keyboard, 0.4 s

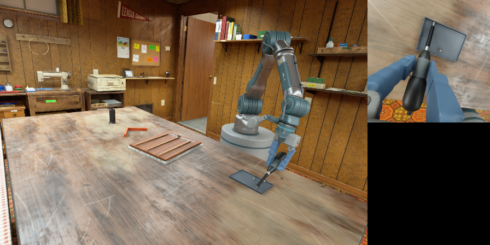R 386 379 772, -22 98 -4, -67 -12 74, 30. Base. Camera 1213, 2 28 96, 100 -7 0

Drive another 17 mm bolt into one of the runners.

> d1 f3 w1 k2 j2 x9
